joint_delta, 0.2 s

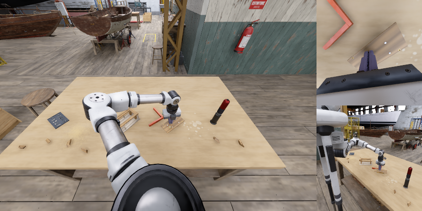R joints -44 95 105 112 90 73 -79, 682 -87 66, -1 -2 -100, 19 -98 2, 3. Torso joints 648. Base. Head 0 46. Camera 251 -1 680, 69 0 -72, 0 -100 0

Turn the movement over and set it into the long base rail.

R472527472512475523500498 B500500500
